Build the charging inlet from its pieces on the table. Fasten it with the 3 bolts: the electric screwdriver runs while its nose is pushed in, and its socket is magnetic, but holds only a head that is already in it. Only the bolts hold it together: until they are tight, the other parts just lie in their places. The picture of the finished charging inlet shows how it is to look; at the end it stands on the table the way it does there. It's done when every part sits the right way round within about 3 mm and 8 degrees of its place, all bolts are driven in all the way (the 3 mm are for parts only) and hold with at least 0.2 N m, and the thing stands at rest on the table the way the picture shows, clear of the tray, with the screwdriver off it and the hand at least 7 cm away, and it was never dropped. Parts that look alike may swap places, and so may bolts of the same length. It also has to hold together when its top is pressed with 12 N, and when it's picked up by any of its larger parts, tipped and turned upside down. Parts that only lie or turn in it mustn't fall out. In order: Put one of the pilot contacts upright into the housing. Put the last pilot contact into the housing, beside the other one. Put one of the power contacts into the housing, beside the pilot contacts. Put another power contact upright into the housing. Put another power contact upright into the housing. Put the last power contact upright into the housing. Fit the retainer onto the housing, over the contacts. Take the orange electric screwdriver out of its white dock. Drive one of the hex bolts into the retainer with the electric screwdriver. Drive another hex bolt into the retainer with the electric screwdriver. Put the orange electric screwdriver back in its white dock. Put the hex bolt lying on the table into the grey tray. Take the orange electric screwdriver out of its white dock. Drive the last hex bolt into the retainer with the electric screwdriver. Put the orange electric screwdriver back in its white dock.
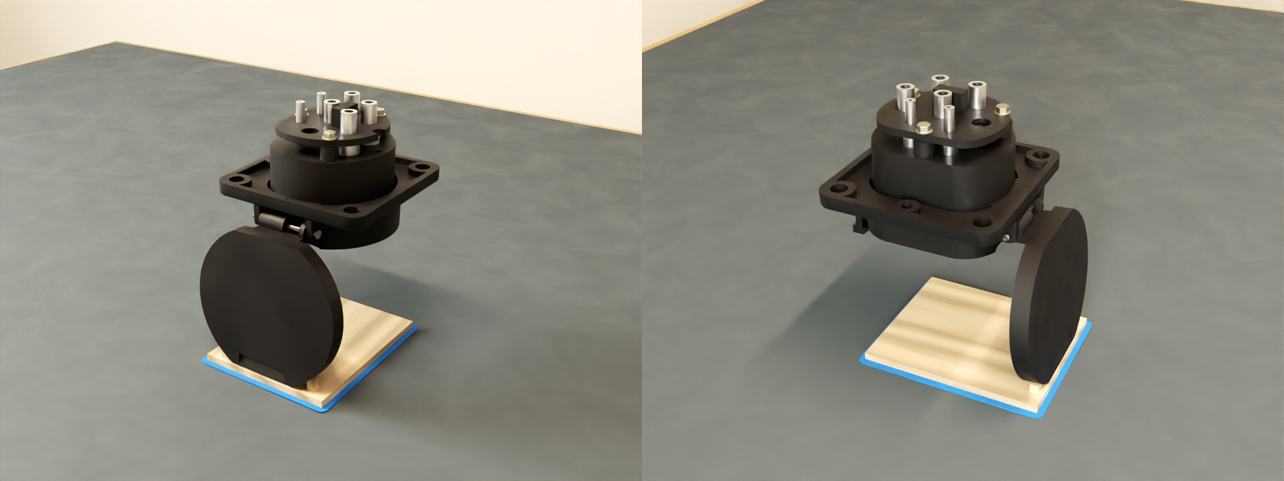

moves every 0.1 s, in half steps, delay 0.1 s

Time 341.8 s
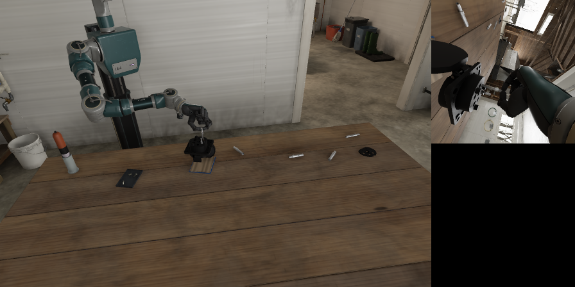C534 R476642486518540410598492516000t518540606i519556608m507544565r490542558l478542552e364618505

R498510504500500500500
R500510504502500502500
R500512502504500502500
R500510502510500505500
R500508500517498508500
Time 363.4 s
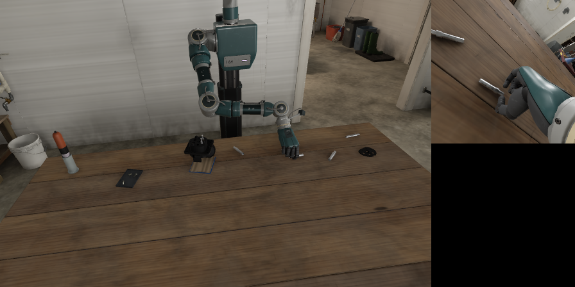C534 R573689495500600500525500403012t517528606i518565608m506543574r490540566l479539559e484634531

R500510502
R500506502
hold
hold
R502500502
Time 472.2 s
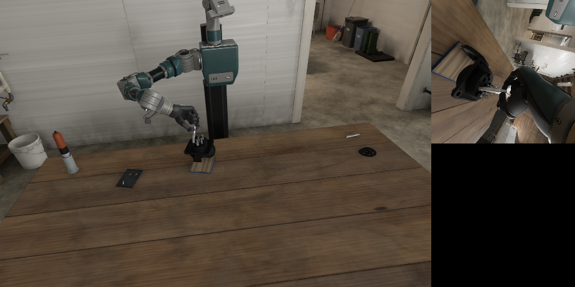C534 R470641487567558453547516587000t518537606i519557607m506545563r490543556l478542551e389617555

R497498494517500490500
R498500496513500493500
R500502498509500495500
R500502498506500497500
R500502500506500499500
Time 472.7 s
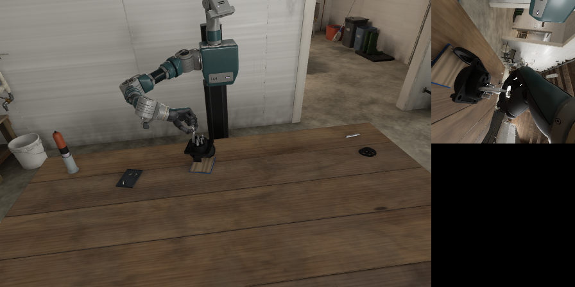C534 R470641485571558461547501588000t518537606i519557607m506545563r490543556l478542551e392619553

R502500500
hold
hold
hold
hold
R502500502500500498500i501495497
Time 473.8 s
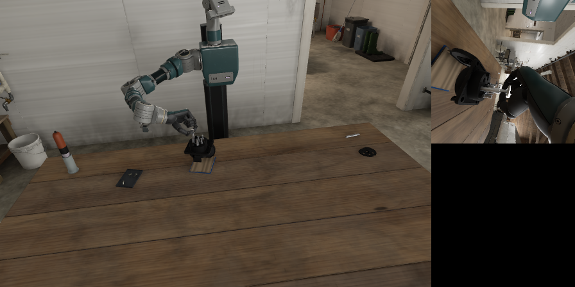C534 R469642484574558466547491588000t518537606i519557607m506545563r490543556l478542551e394620551

R500506498506500497500
R500508498
R502508500
R500508502
R500508502498502502500
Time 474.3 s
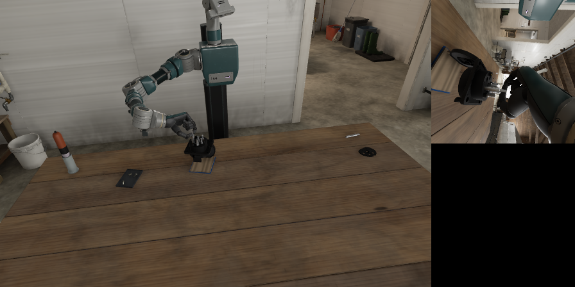C534 R468644483575558468547487588000t518537606i519557607m506545563r490543556l478542551e395621550

R500510502497500506500
R502510502499500510500
R504508502503498514500
R504508502502498516500
R502508502502498518500
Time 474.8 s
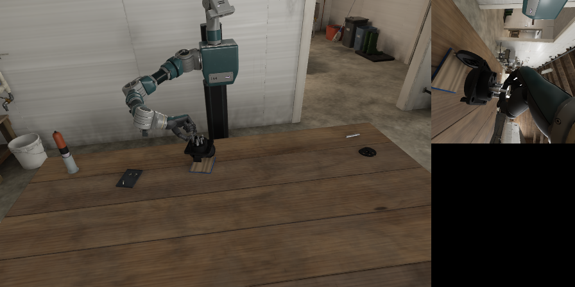C534 R468647483570564469547491588000t518537606i519557607m506545563r490543556l478542551e396620549

R502508502502500518500
R504508502504500517500
R504510502504500517500
R502508502502500518500
R502506502502500518500
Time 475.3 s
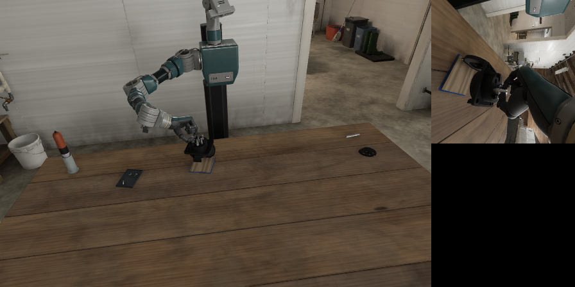C534 R468650483560575471548496588000t518537606i519557607m506545563r490543556l478542551e398617546

R502508502502498516500
R502508502503500512500
R502502502501500508500t501506497
hold
hold
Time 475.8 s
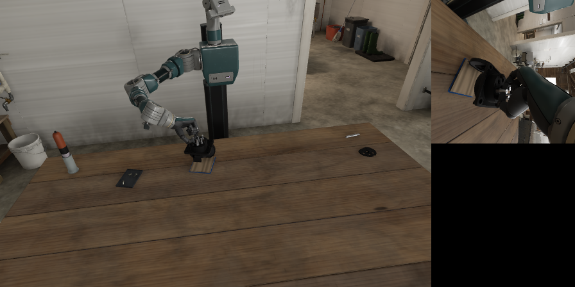C534 R468652483551582473547500588000t518537606i519557607m506545563r490543556l478542551e400616545

hold
hold
hold
hold
hold
hold
hold
hold
hold
hold
hold
hold
hold
hold
hold
hold
hold
hold
hold
hold
hold
hold
hold
hold
Rt500505497
hold
hold
hold
hold
hold
hold
hold
hold
hold
hold
hold
hold
hold
hold
hold
hold
hold
hold
hold
Rt501505498
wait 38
Rt500503499i500497499
Rt500501500i500499500
Rt500499500i500501500
Rt500498500i500502500
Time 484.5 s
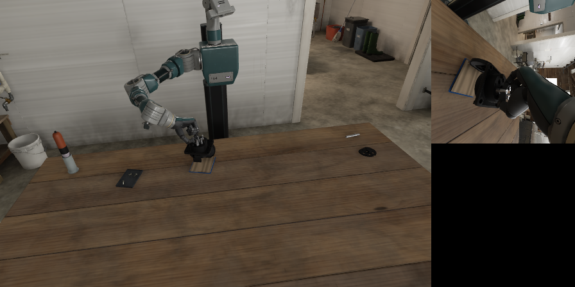C534 R468652483551582473547500588000t518536606i518558607m506545563r490543556l478542551e400616545

Rt500497500i500502499
Rt500497501i500502500
Rt500498500
Rm500500502r500499501l500499501
R502496502i500501500m500499505r500498504
R502494502t500499500m500498507r500499503l500499504e500492498
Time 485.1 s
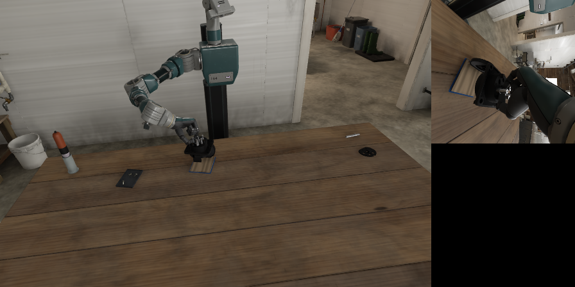C534 R468652483551582473547500588005t518533606i518561607m506545564r490542557l478541551e400616545

R502486502m500499507r500499507l501499503
R502476504m500500506r500499505l501499506
R502470504r500499505
R502470504l501499504
R504472502m500500501r500500502l500500502
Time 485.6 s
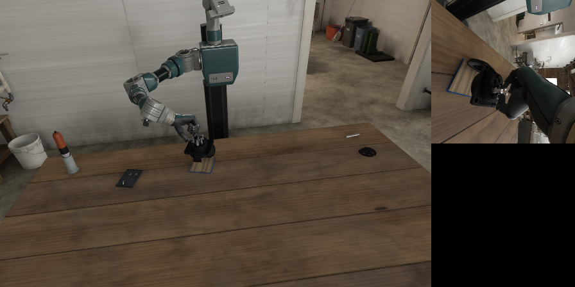C534 R468647483551582473547500588006t518532606i518562607m506544573r490540565l479539558e400613545

R504476500
R504484502l500500501
R502492502
hold
hold
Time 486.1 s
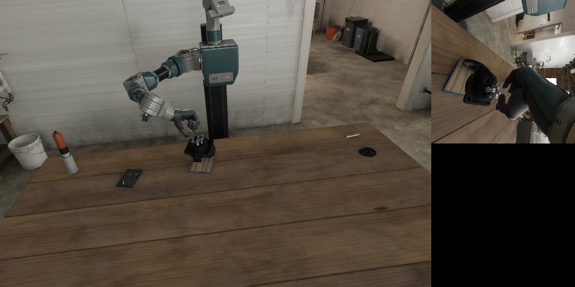C534 R468643483551582473547500588006t518532606i518562607m506543574r490540566l479539560e400612544

hold
hold
R502492502e500490500
R502482502
R502468502e502470500
R502460504e502458500
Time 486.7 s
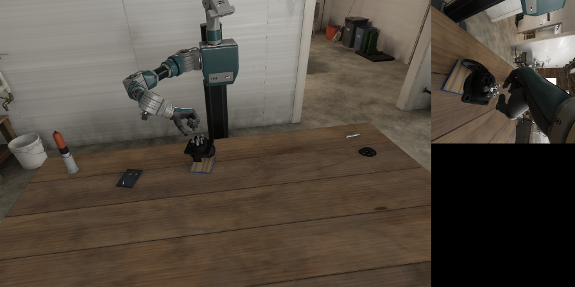C534 R468640483551582473547500588006t518532606i518562607m506543574r490540566l479539560e400609544

R502448502e502446500
R502442504e502442500
R502434502e502436498
R502430502e504432500
R502428502e504428500
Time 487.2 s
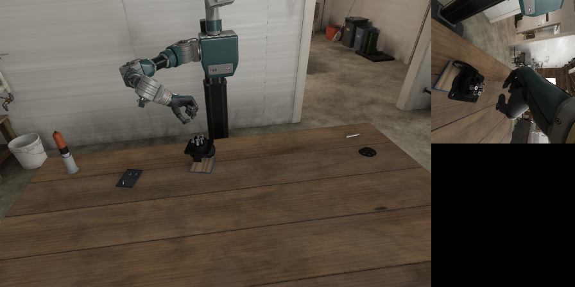C534 R468624483551582473547500588006t518532606i518562607m506543574r490540566l479539560e400592544

R502428502e504428500
R502428502e504432500
R502434502e504436500
R502440504e504444500
R504444504e502448498
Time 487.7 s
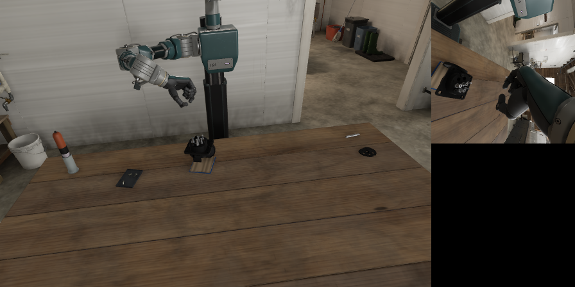C534 R468606483551581472548500588006t518532606i518562607m506543574r490540566l479539560e400574544

R504460504e500462498
R502472502
R502486502e500486498
R502494502
hold
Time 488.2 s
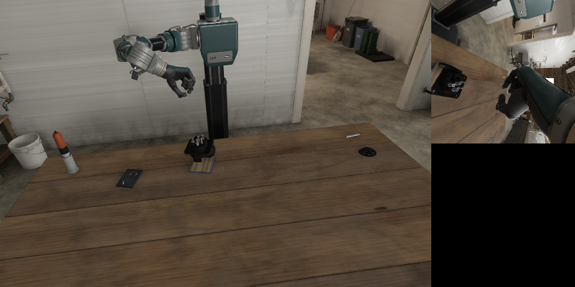C534 R468599483551581473547500588006t518532606i518562607m506543574r490540566l479539560e400567544

hold
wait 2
Rt500498500i499502500
R507500507502498502500t500496500i499504500
R515506514503496506500
R524522522503492510500
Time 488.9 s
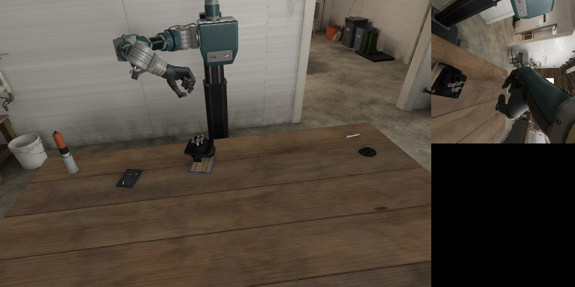C534 R469600483550582474547500588009t518530606i518564607m506544574r490540566l479539560e400568544

R531540529505488513500
R535562534507482513500
R537580536507480515500e526520480
R539590536506478517500
R539588536506478519500
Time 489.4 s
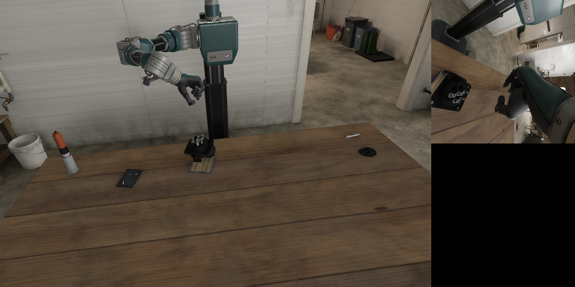C534 R476616491543589485534500594011t518528606i518566607m506544574r490540566l479539560e406572539

R542590538504476519500e545524472
R544592541504476520500
R546590543504476520500
R546588545502476522500e559528474
R546590545502476522500
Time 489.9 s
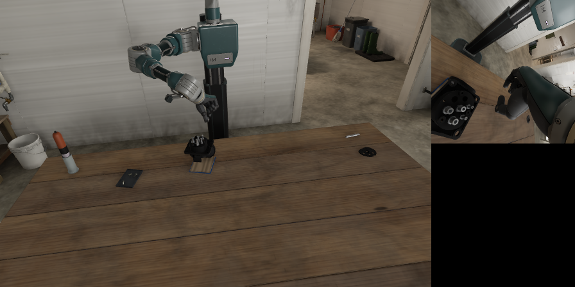C534 R487641502528596497512500599011t518528606i518566607m506544574r490540566l479539560e419579533

R546588545500478522500
R546592545500478522500e574536481
R546586543498476520500
R544580541498478518500
R537568536498482518500e569532493
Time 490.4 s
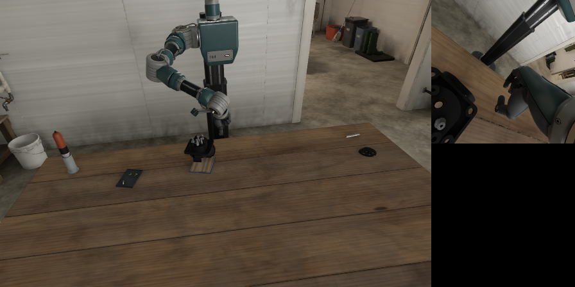C534 R498665513509600501490500600011t518528606i518566607m506544574r490540566l479539560e439589528

R525548527497486514500
R516530518497490508500
R509514511
hold
R502500502500500500500
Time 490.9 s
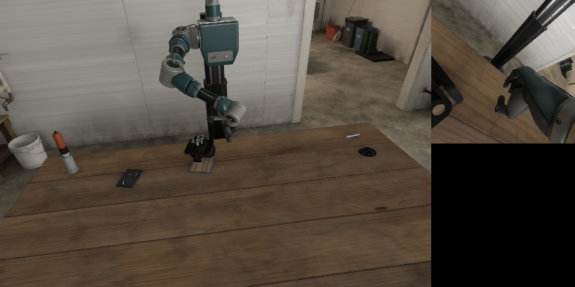C534 R503674518500600500481500598011t518528606i518566607m506544574r490540566l479539560e446592528

hold
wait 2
B500504500
B500510500
B500517500
B500523500
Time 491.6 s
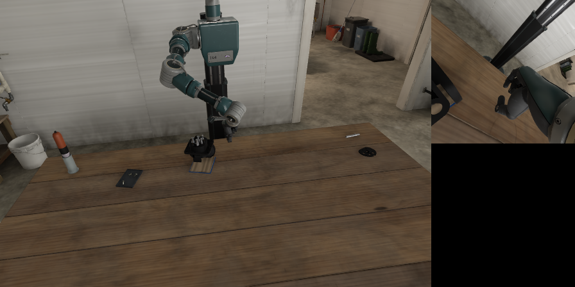C534 R505674518501600500481500598011t518528606i518566607m506544574r490540566l479539560e450592528

B500530500
B500536500
B500541501
B500546501
B500551500
